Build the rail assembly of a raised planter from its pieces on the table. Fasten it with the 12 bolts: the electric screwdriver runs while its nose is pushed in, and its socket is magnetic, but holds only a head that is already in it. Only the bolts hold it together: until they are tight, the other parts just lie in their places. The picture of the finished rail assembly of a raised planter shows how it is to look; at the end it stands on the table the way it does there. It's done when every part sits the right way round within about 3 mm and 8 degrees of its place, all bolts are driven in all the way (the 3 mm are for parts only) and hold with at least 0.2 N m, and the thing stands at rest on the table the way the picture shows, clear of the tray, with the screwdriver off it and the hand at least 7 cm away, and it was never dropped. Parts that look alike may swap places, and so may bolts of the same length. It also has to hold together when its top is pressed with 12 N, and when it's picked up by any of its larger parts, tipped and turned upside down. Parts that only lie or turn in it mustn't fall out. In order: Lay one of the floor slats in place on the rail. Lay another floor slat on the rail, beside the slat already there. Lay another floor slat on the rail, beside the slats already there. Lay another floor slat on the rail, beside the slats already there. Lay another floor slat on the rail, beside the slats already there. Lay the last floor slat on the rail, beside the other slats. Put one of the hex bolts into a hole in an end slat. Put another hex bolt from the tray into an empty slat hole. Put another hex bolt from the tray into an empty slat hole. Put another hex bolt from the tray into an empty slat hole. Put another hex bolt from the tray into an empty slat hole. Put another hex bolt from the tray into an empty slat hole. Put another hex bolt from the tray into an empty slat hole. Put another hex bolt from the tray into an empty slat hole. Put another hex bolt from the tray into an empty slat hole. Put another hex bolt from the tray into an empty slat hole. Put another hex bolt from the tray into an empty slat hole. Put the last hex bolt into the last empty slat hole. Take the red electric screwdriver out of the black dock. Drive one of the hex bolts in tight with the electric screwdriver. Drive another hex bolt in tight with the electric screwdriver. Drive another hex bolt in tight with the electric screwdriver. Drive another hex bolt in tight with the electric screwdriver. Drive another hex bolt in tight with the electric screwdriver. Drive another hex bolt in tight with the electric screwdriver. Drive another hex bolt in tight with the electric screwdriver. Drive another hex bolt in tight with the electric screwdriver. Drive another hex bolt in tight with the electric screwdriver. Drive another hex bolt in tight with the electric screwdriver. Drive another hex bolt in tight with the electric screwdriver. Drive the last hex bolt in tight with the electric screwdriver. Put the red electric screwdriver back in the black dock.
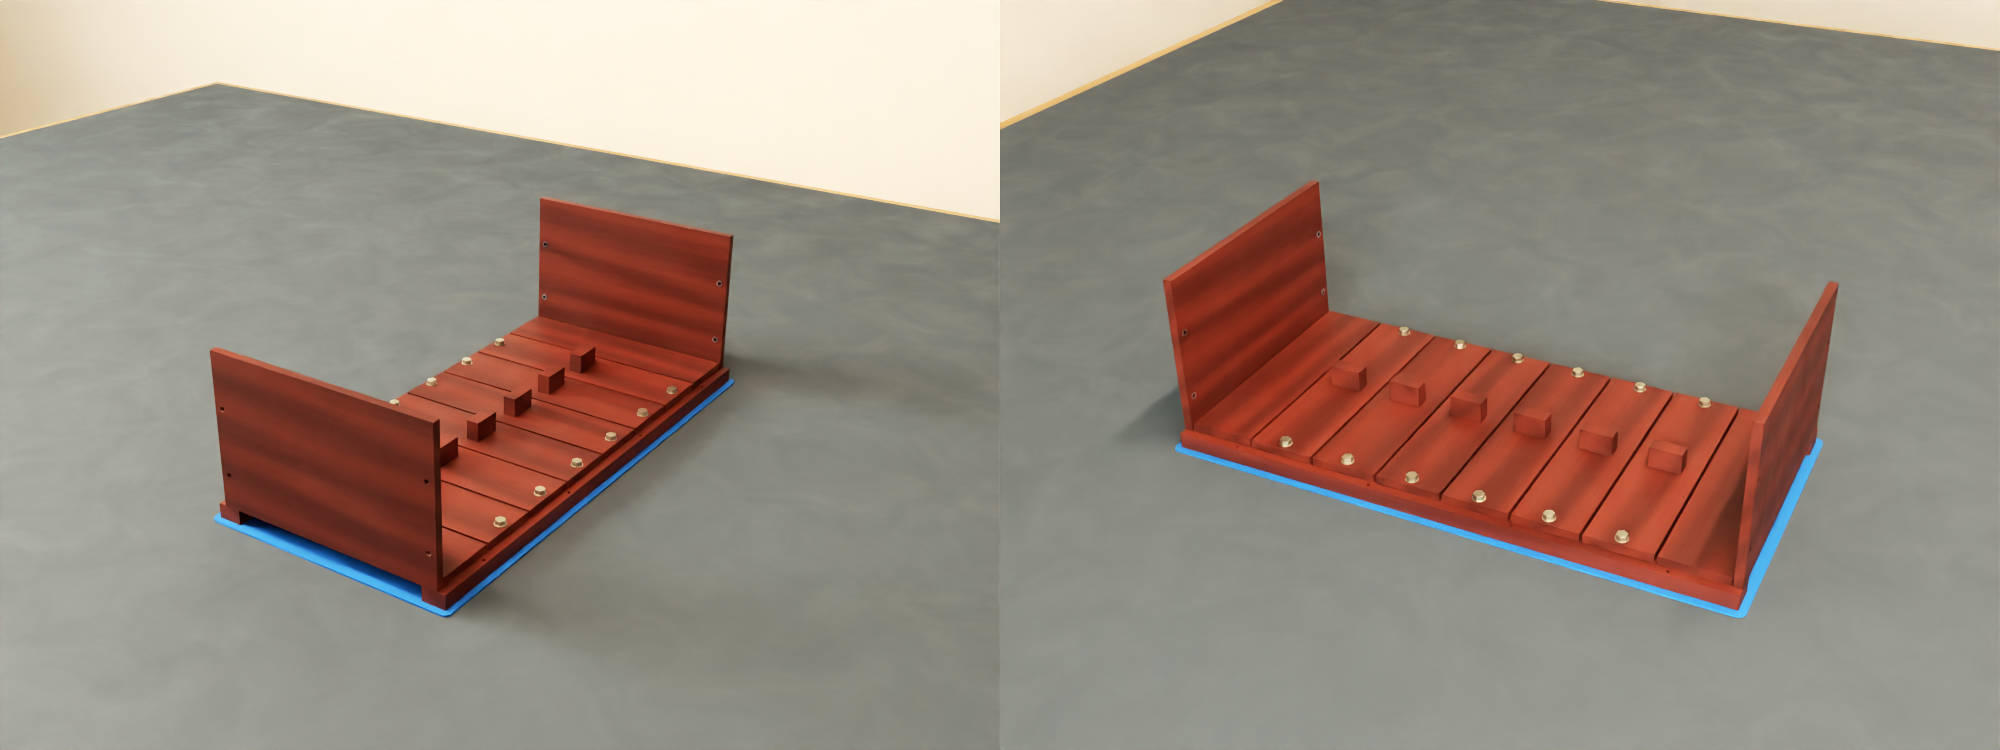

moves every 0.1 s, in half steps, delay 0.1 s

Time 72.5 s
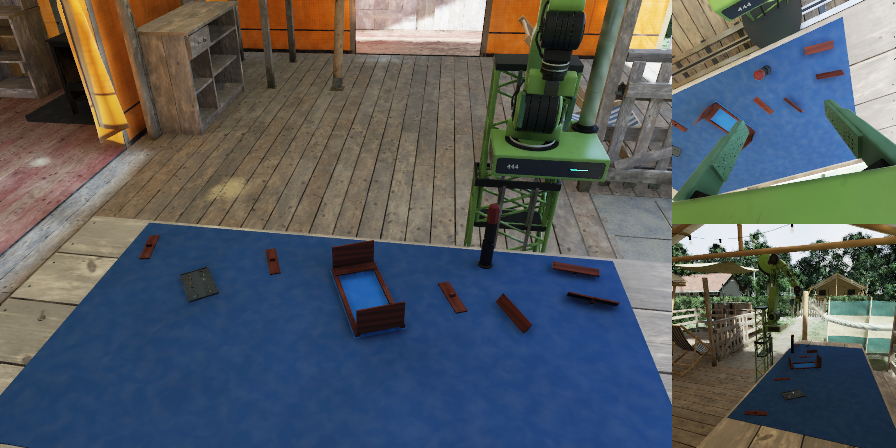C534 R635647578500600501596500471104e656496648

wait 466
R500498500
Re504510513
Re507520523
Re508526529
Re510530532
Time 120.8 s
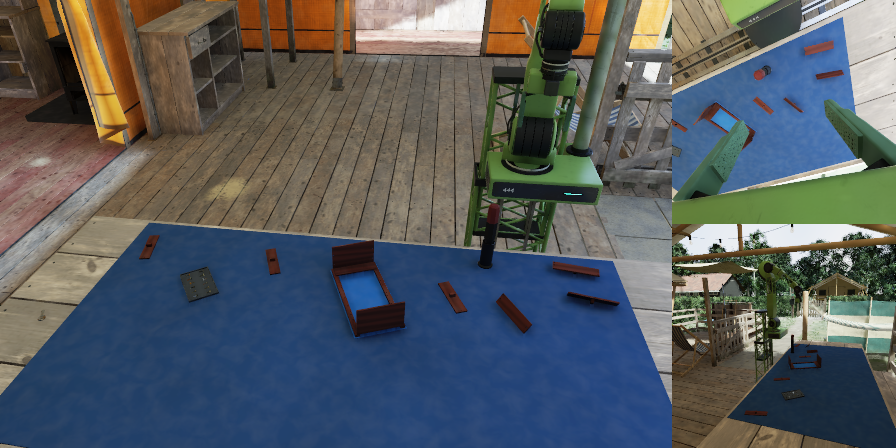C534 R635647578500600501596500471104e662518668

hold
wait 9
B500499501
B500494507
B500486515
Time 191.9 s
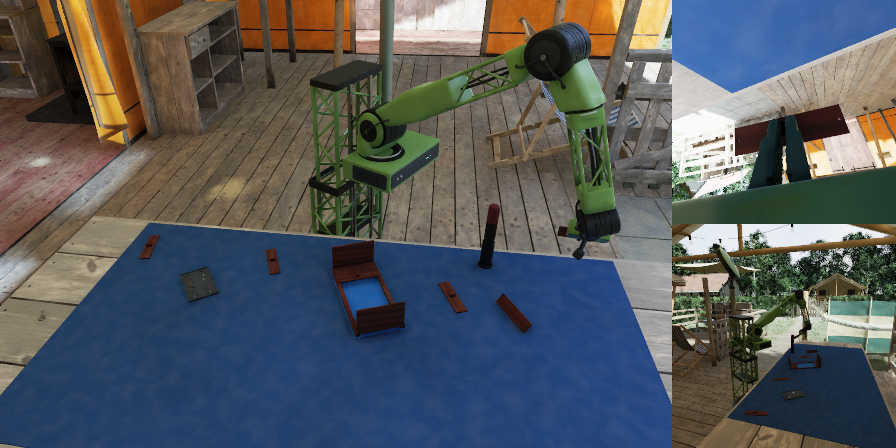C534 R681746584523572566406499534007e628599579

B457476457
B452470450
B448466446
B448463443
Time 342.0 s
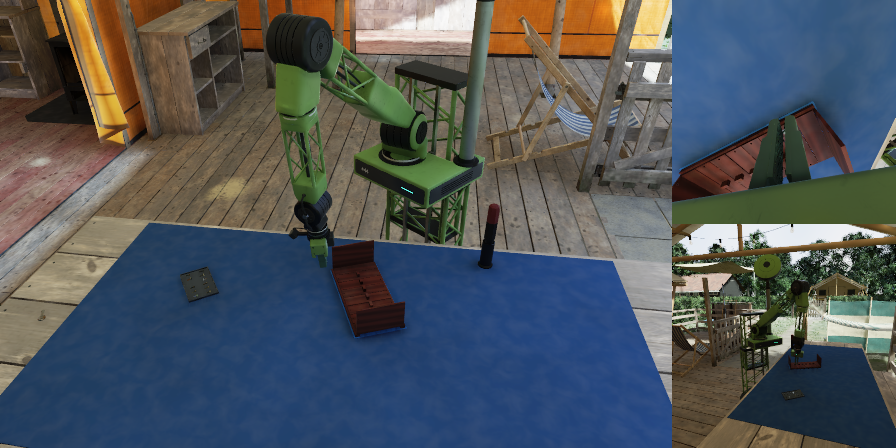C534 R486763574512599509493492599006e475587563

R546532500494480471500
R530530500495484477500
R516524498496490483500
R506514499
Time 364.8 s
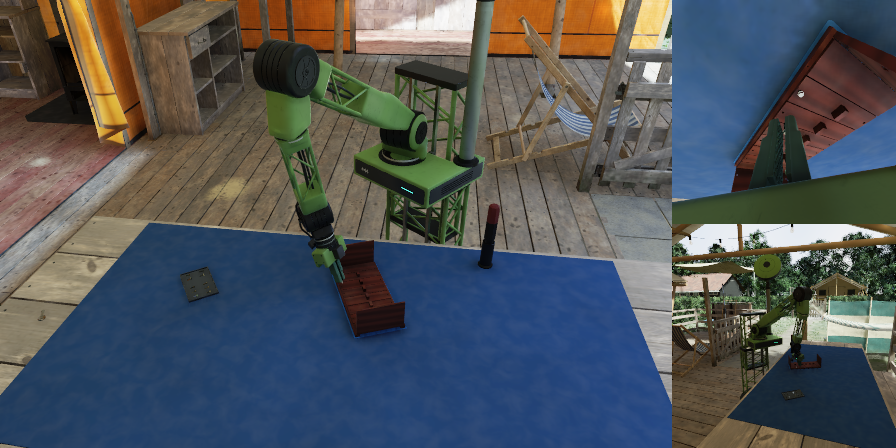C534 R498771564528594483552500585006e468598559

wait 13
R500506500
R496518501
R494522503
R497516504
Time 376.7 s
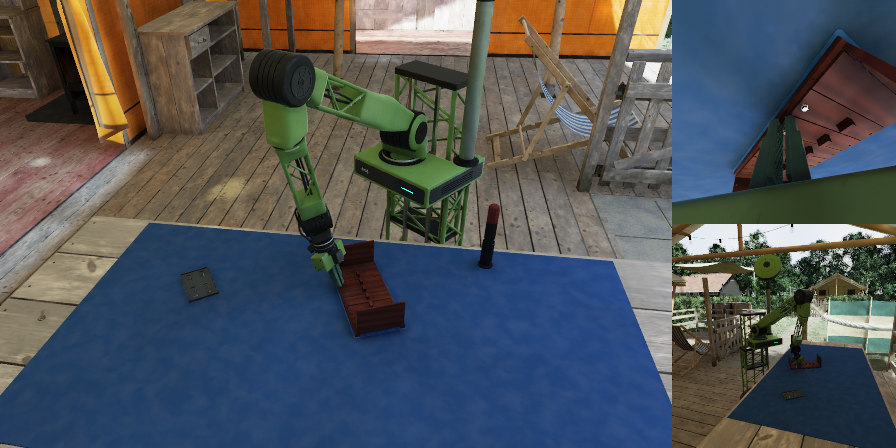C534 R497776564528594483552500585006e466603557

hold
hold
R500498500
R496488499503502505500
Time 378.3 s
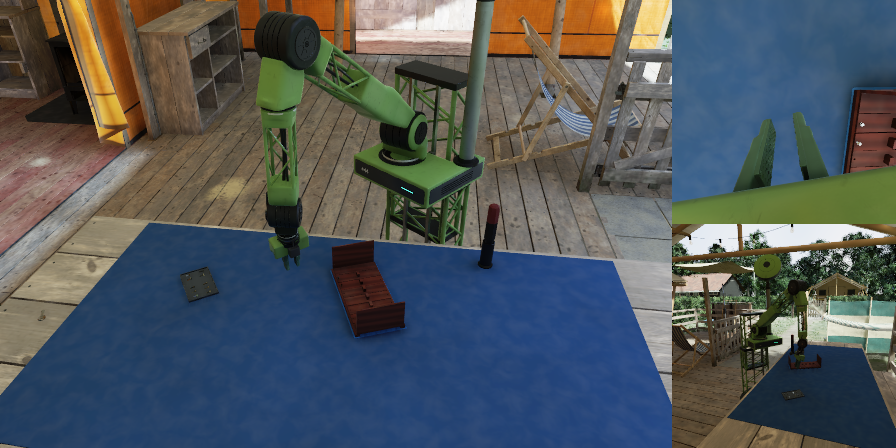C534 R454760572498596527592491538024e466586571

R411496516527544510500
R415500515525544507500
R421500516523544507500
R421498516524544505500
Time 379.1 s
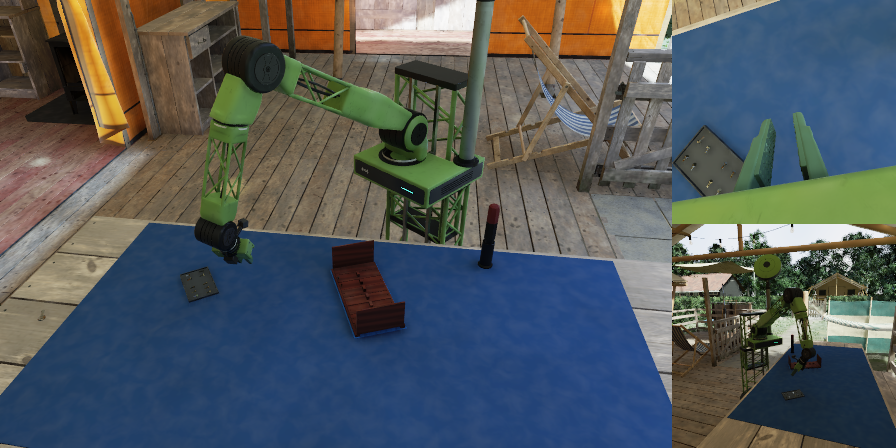C534 R418759578521581555595496470024e439605579

R427508516521546495500
R425508516519546493500
R423510514517544490500
R423514514517542490500
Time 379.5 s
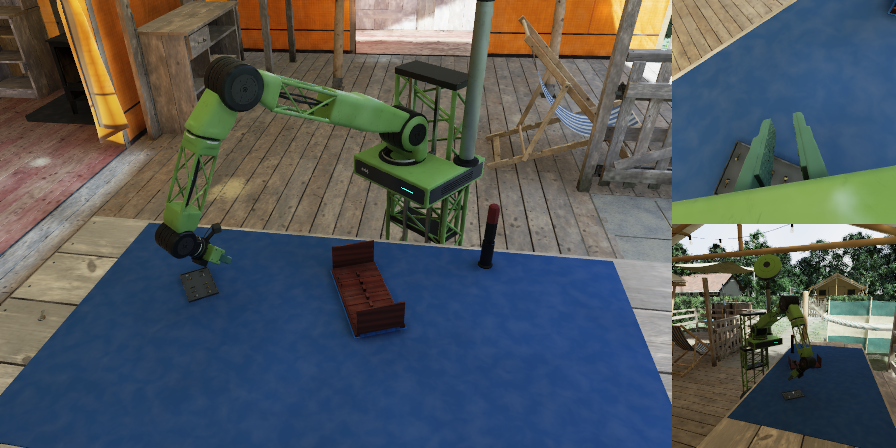C534 R401760581544571555579498439024e423621587

R426520512516542488500
R429524515514540484500
R437526516514534484500
R456530514512526485500
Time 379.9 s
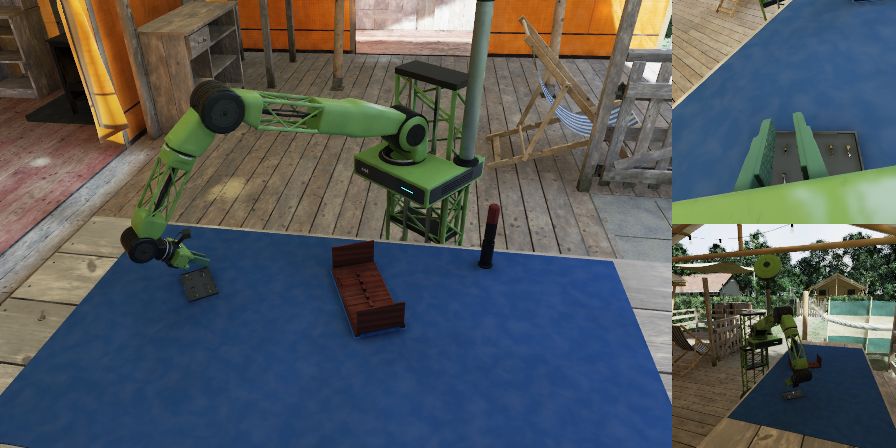C534 R385764584566559546557500418024e408642596

R474532511508520487500
R489528509506514489500
R497522506505508493500
hold
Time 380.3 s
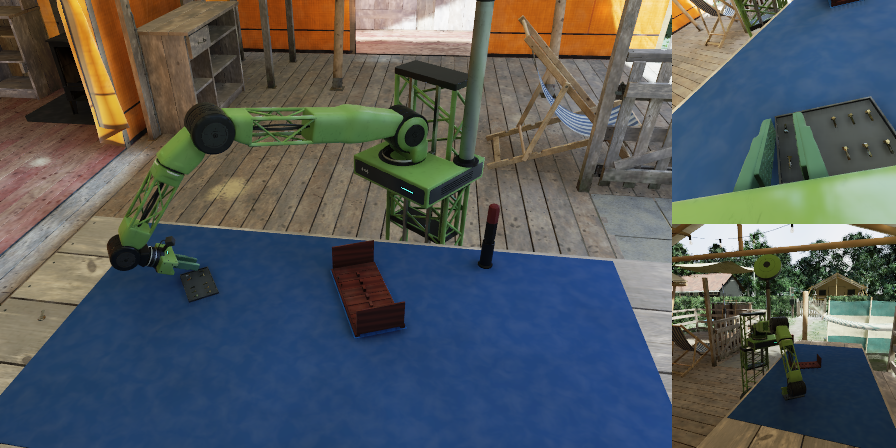C534 R380770586577550539545501411024e402655600

hold
hold
hold
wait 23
R502502502502500500488
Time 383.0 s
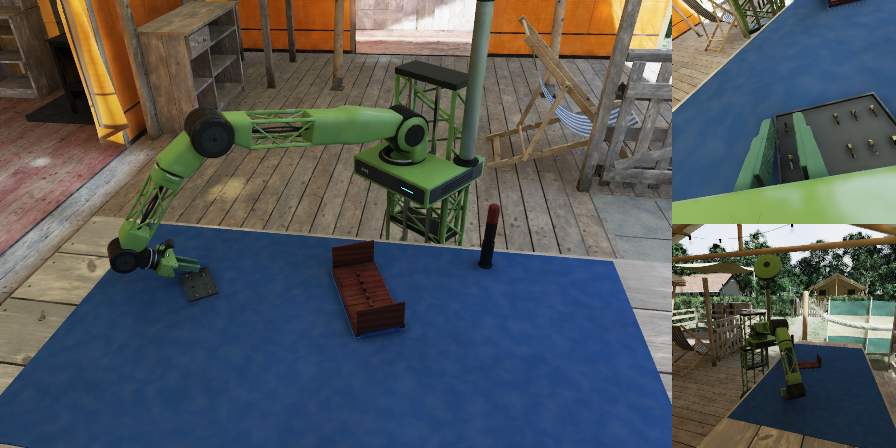C534 R380770586577550539545501411024e402656600

R509508507508500503500
R513514510512500504500
R511516508510498503500
R507516505506498503500
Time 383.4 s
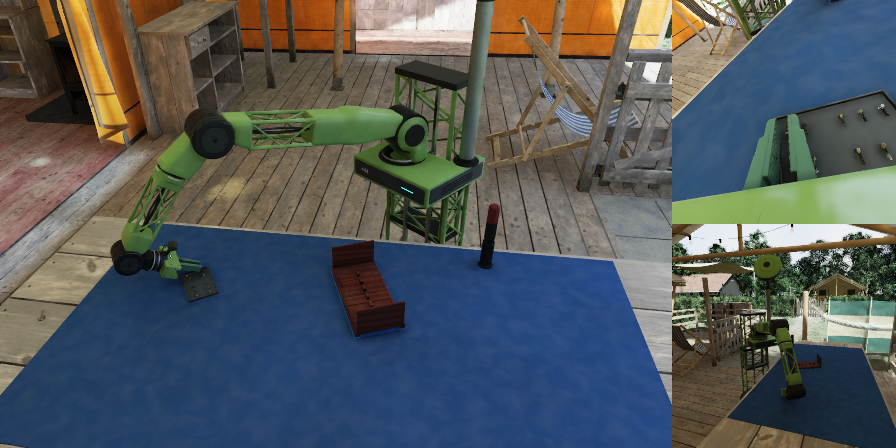C534 R382773588576549543545508411012e403657599

R506512503
R502510500
R500510500
R500506500500500500488
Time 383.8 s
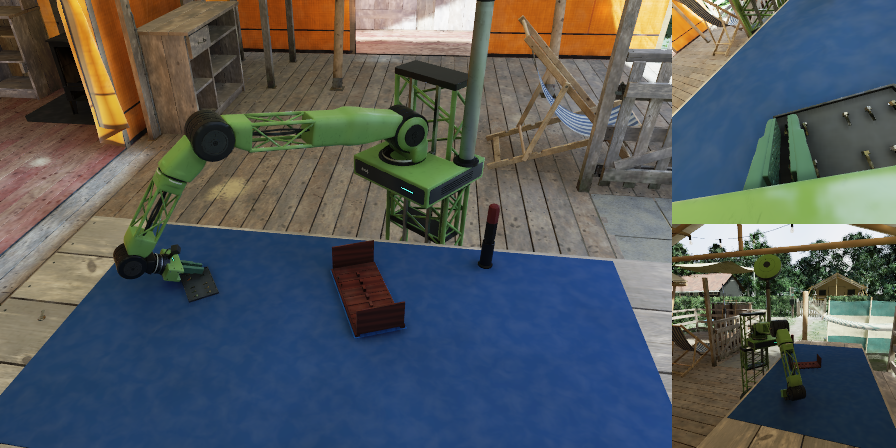C534 R382775588576549544545509411012e403658598

R500504500
hold
hold
hold
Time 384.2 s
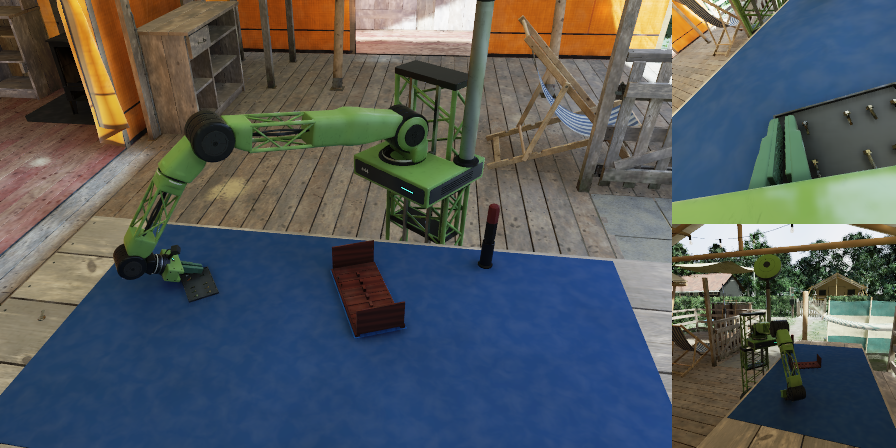C534 R382775588576548544545509411006e403658598

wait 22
R500502500
R500492500
R500476500
R502450498
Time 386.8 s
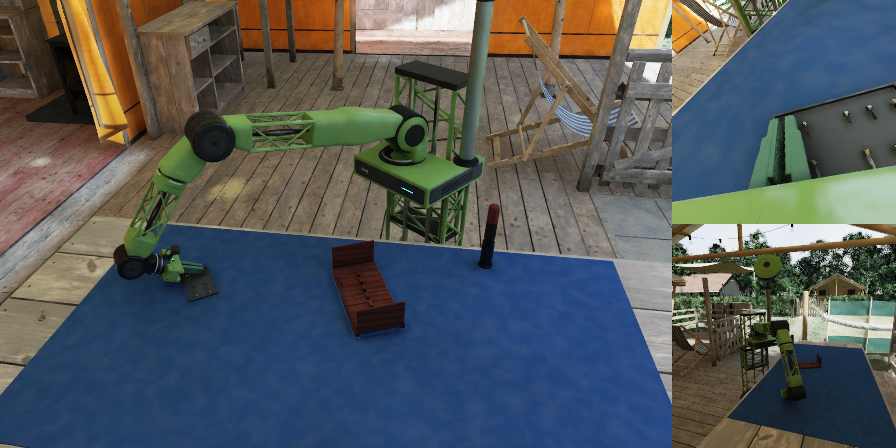C534 R382773588576549544545509411006e403656598

R504438499
R502444498
R500458500
R500478500
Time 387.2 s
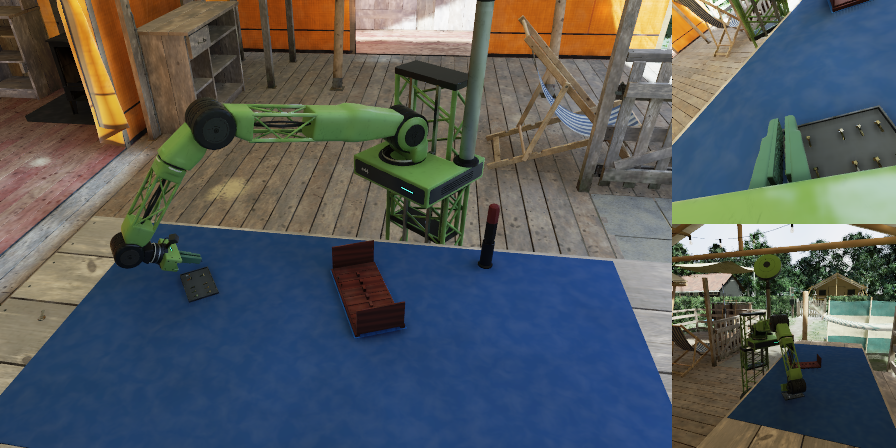C534 R383763588575549544545509411006e405646599

hold
hold
hold
hold
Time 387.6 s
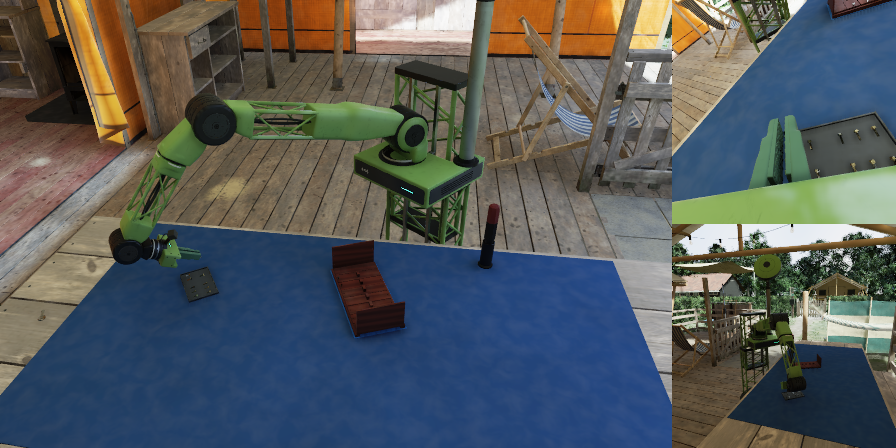C534 R383761588576549544545509411006e405646599

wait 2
B501499502
B502497505
R498500500 B504494508
B507492512
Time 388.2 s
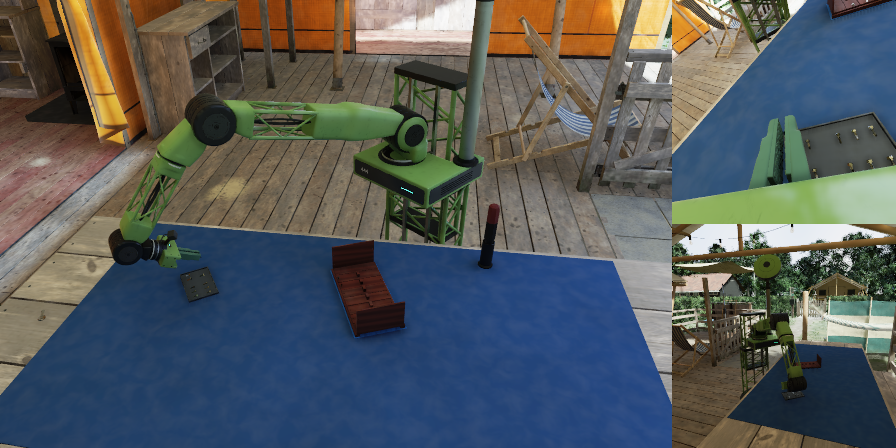C534 R383761586575549545547509412006e405646598

B508489516
B509487519
B512485522
R500502498 B513481525
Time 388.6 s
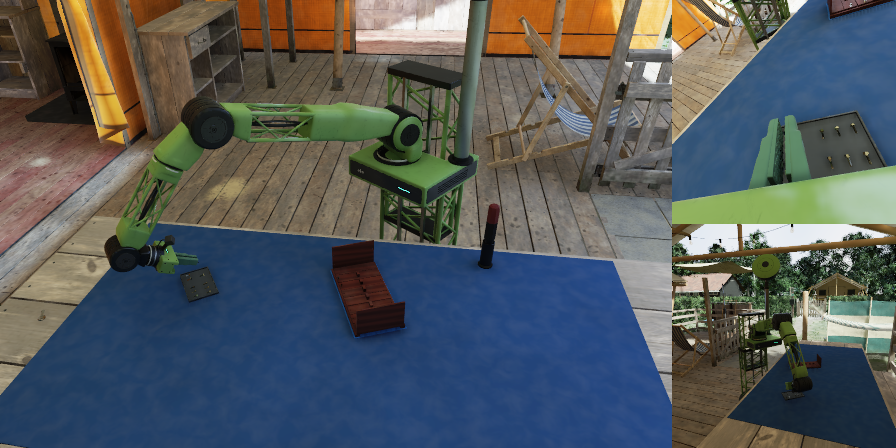C534 R382761579573549548550509414006e403646590

B514478528
B516475531
B517472535
B518469538
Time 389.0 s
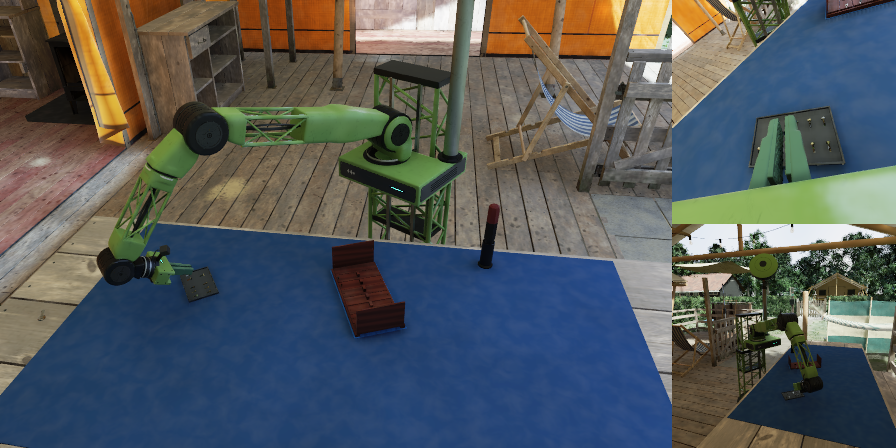C534 R381761565568549554558509419006e401646578

B519465540
B519462542
B519458545
B519454547
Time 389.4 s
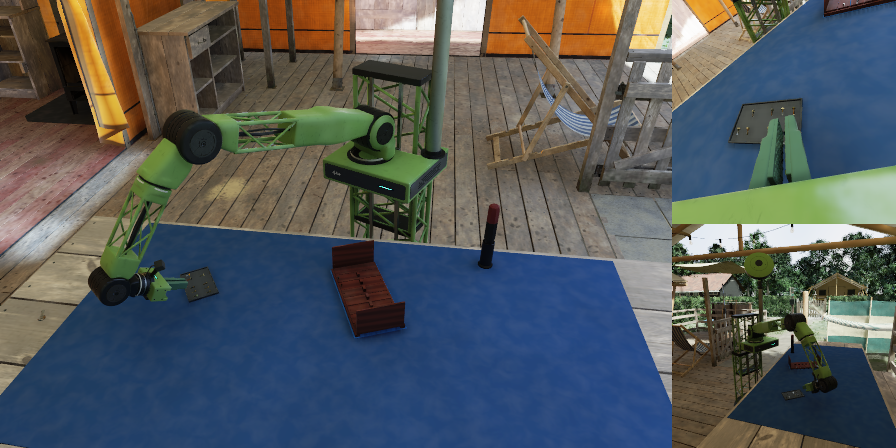C534 R380761549561549562568509427006e399646564

B519450549
B518447551
B517444554
B516441555
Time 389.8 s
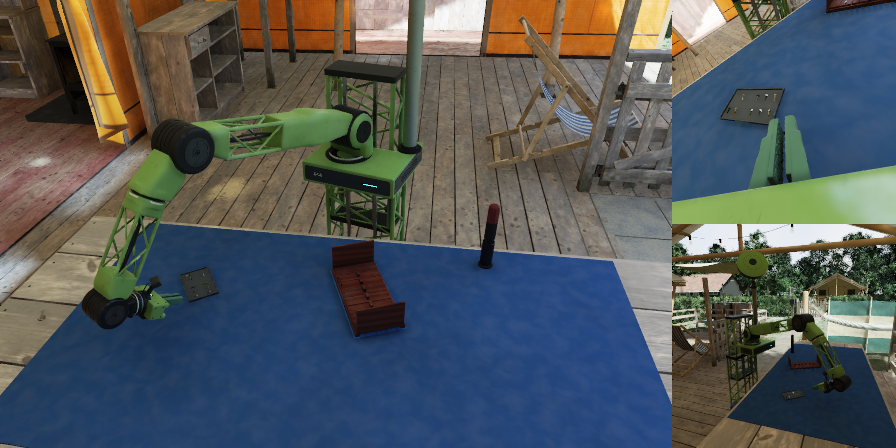C534 R381761532551549571578509438006e397646550

B513437556
B510434557
B509432558
B506431559
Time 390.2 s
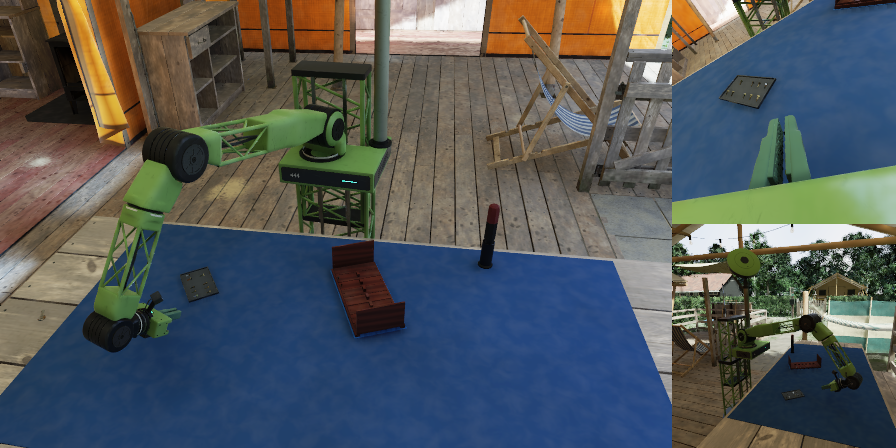C534 R383761518538549579587509452006e395646539

B502430560
B499429560
B496428560
B493428560
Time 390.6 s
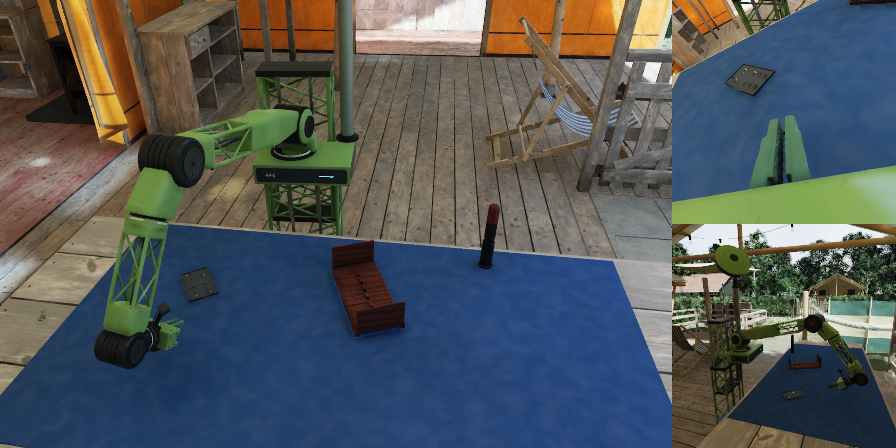C534 R388761510523549584595509469006e396646533

B490429560
B486430560
B483432559
B481434558
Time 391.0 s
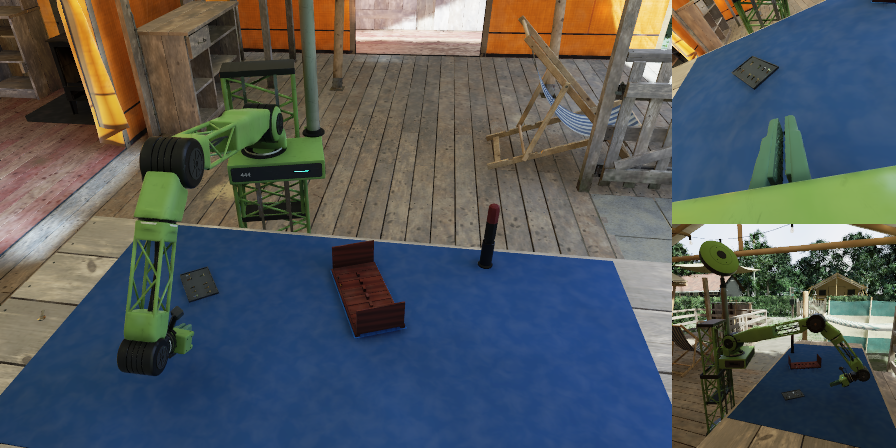C534 R395761508505549587599509489006e398646533

B479437557
B477441556
B475444555
B474447553
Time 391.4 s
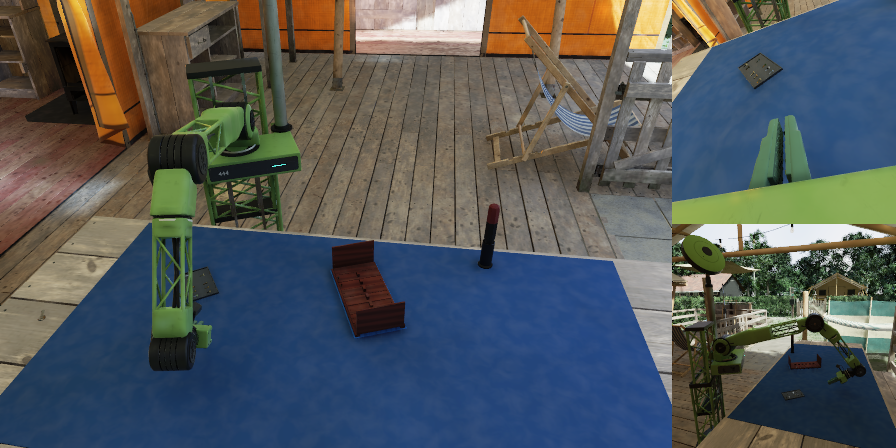C534 R403761513490549587599509506006e401646538

B473451551
B472455549
B472458547
B473461545
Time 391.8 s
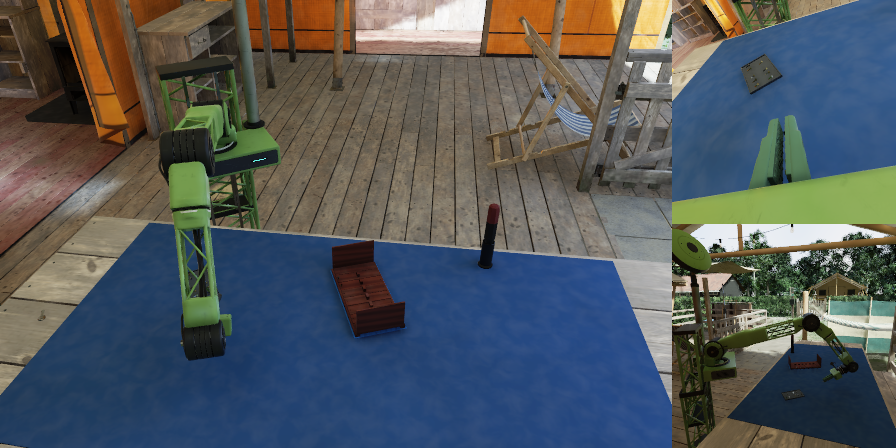C534 R409761521479549585598509519006e405646547

B474466542
B475470540
B476473537
B477476534
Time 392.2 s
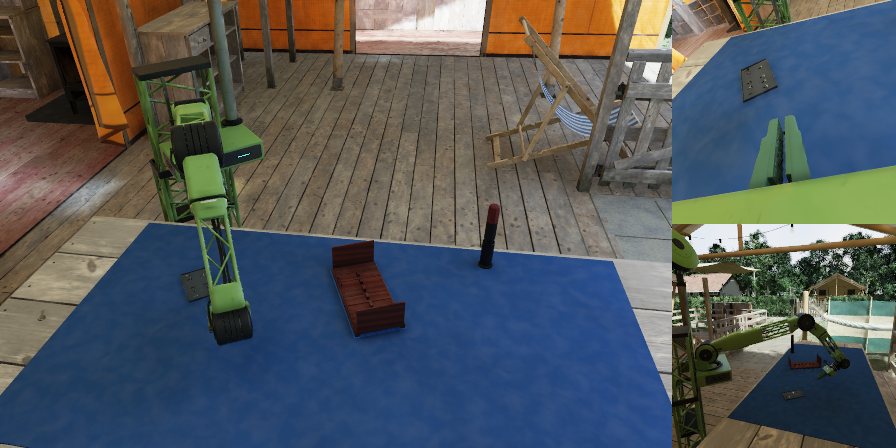C534 R417761533467549581594509533006e409646557

B480479531
B482481528
B483484525
B485487522
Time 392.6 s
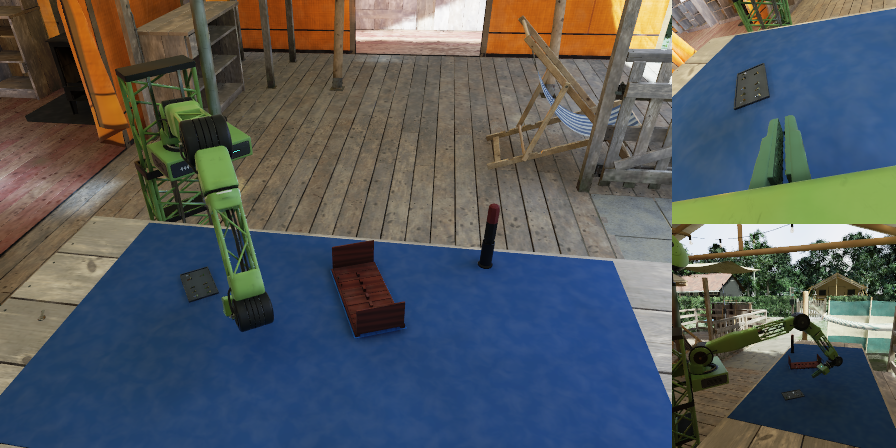C534 R421761541461549578591509540006e412646565

B488490519
B490492515
B492494511
B494495508
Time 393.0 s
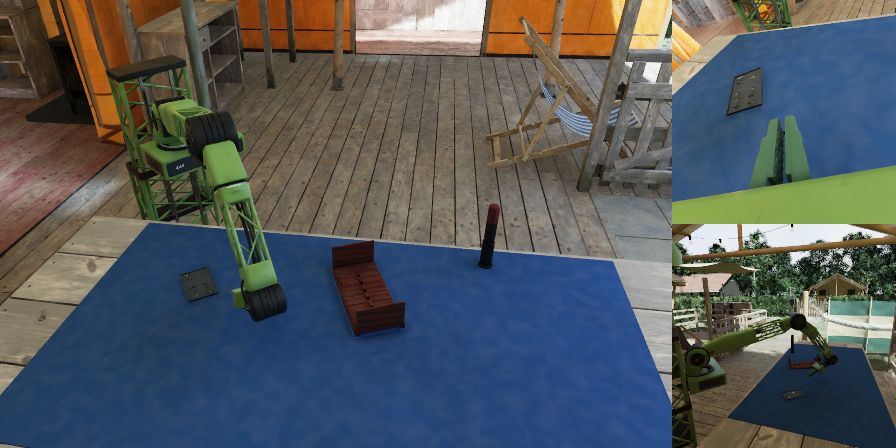C534 R425761547457549576589509545006e413646570

B497497505
hold
hold
hold
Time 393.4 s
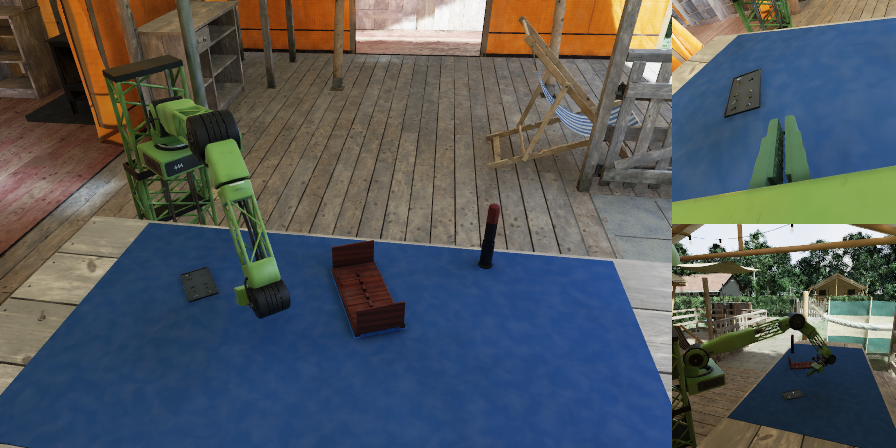C534 R425761549456549575588509546006e414646571

hold
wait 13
R500498500
R502490500496498497500
R510480501491494495500
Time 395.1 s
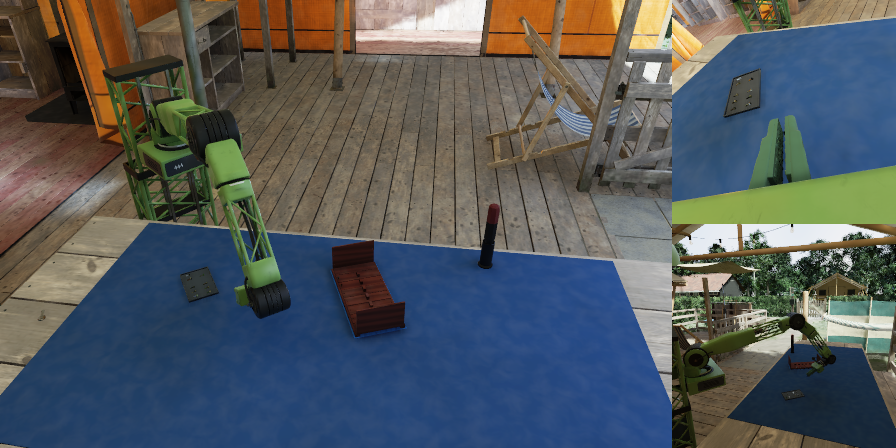C534 R425761549456549575588509546006e414644571

R524472503485488490500
R540472503478484485500
R558476506470480480500
R572480508467476475500
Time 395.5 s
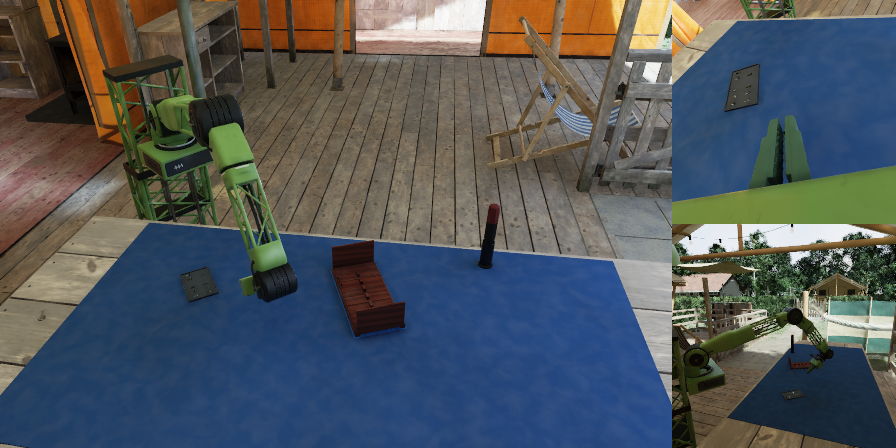C534 R432755549454562563584508553006e419630580

R578488507468474471500
R578496505470474470500
R582502503470476468500
R587506502470476466500
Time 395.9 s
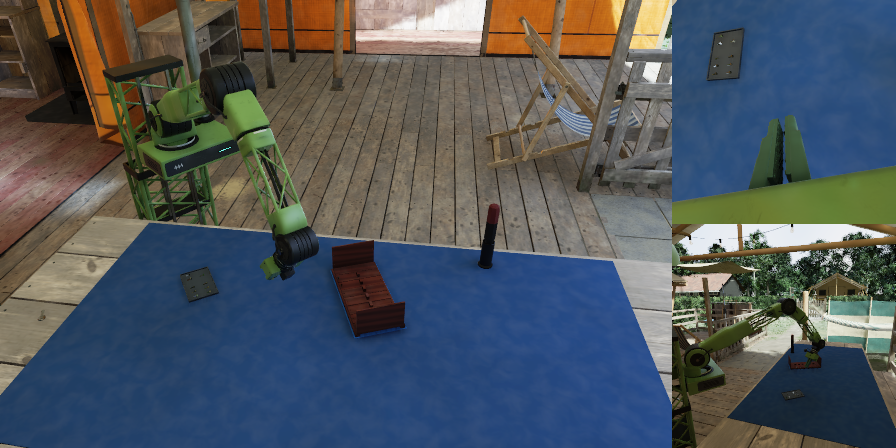C534 R448753551460583538574505567006e426615593

R586510504472474466500
R586514508475474464500
R585514510475474462500
R586512508477474463500
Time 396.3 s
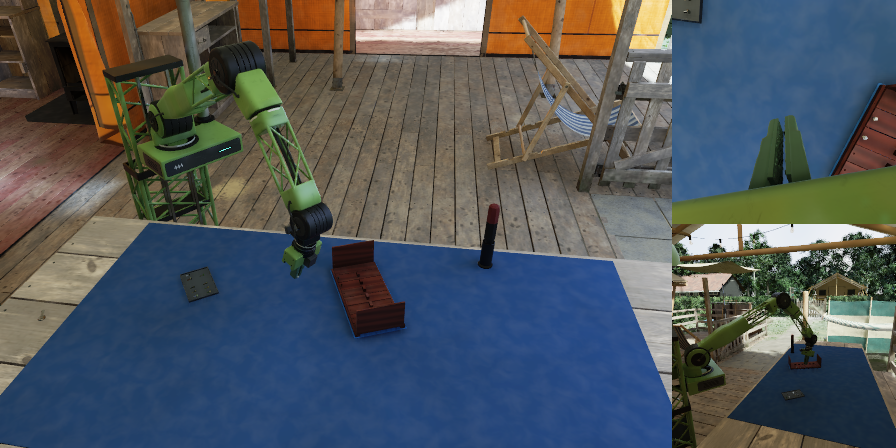C534 R467755552478597514561502580006e432606603

R586518508479474461500
R584526505481474461500
R574528506484476466500
R564526505488480468500
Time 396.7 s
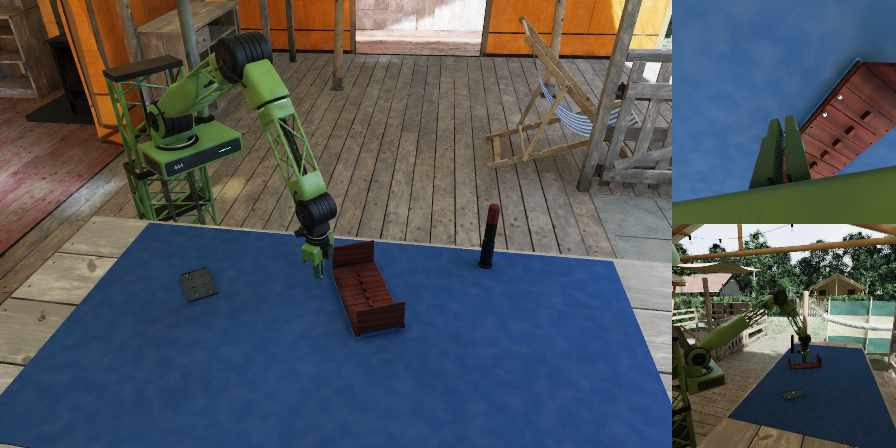C534 R487760555507600496542501591006e435605607

R554528503490484472500
R542528504493486477500
R532530504494488481500
R522530501496492485500
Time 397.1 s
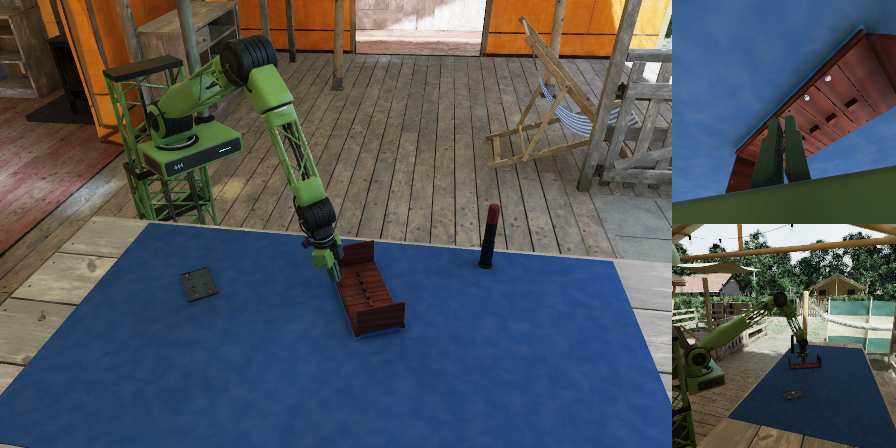C534 R497766556525596492532500595006e437609606

R516530500497494490500
R510524499499496494500
R506514499499498496500
R502504500499498496500
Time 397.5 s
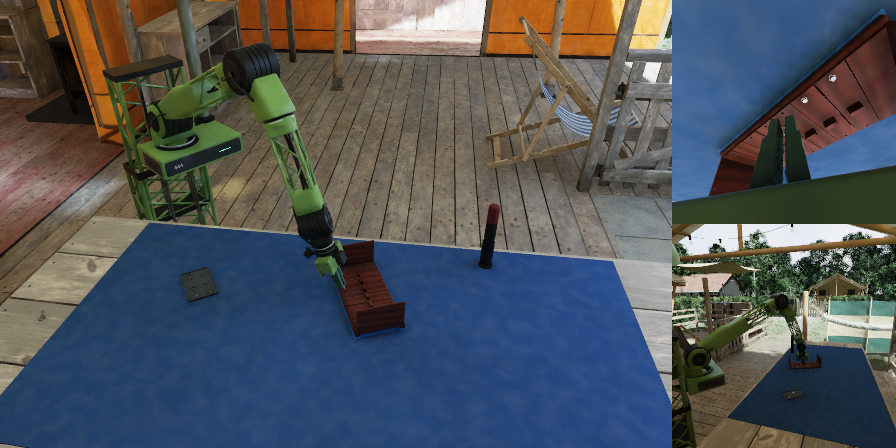C534 R499771556530595491529500596006e439613604

R500502500
hold
hold
hold
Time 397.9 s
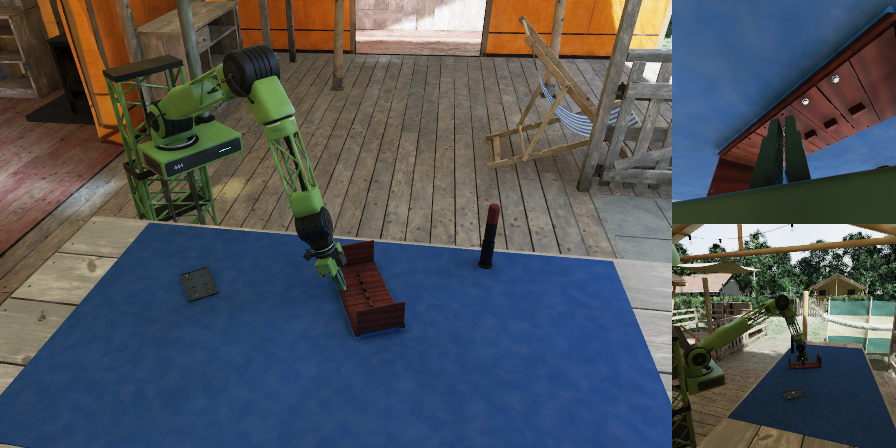C534 R499771556532594491528500596006e438613604

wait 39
R498506500
R494518499
R494522497
R498516498
R500510500
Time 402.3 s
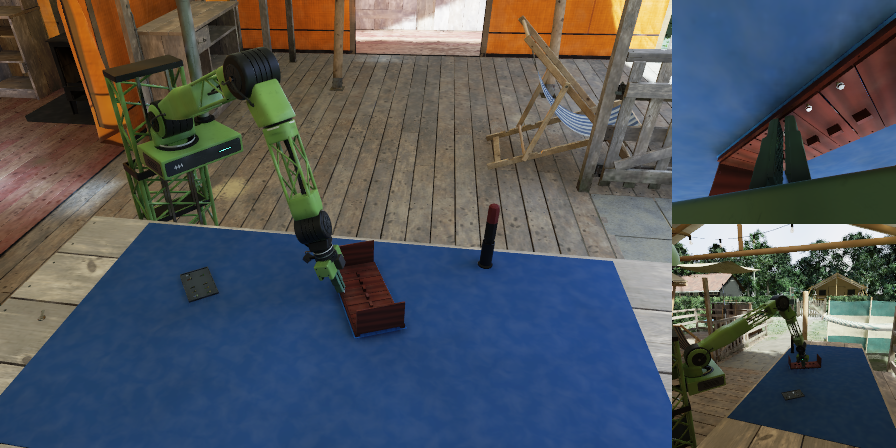C534 R499774555532594491528500596006e439616603

R500508500
hold
hold
hold
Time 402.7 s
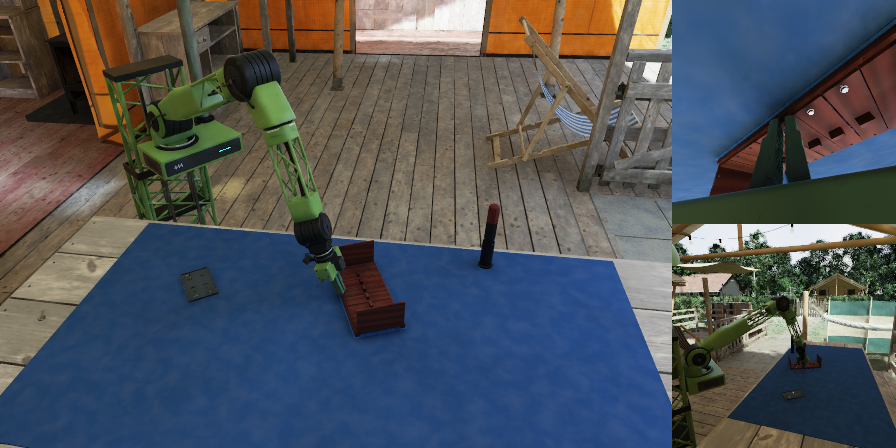C534 R499775555532594491528500596006e439616603

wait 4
R500504500
R498500500
hold
hold
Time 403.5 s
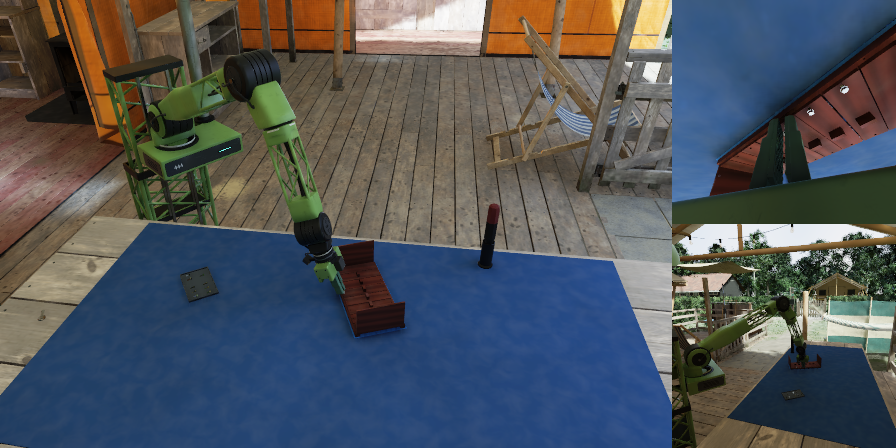C534 R498775555532594491528500596006e439616602

R500502500
R500504500
hold
hold
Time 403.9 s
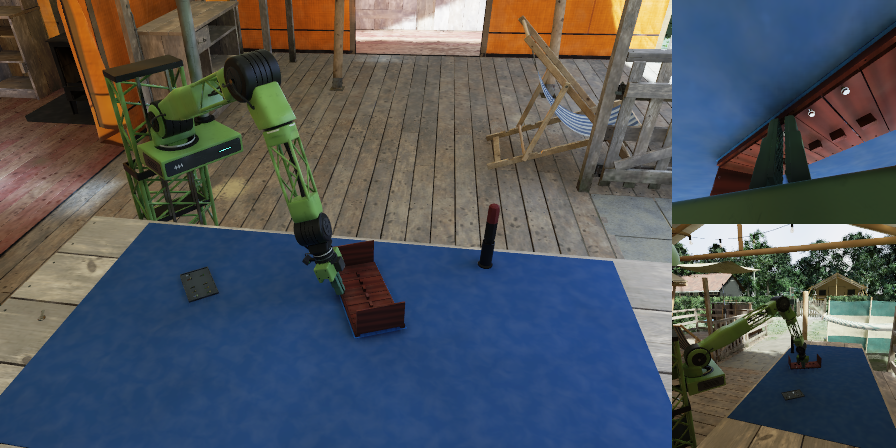C534 R498775555532594491528500596006e439616602

R500500500
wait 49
R500500500500500500514
R500500500500500500505
hold
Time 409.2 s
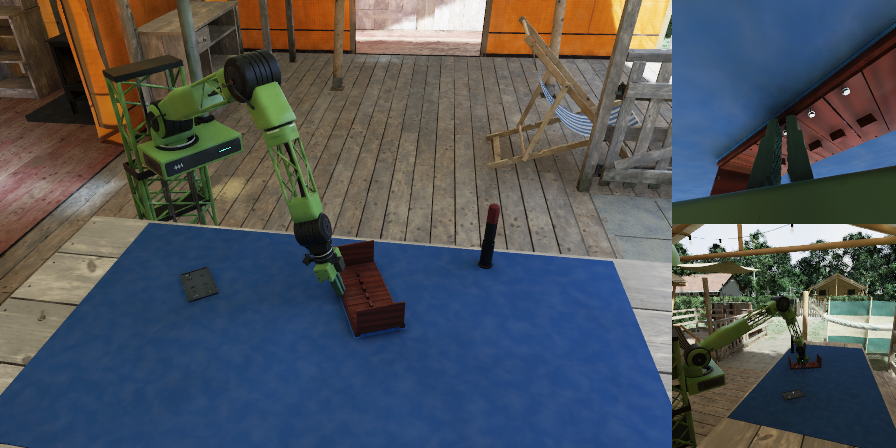C534 R498775555532594491528500596010e439616602

hold
R500498500
R498490502502500502500
R492482503501498506500
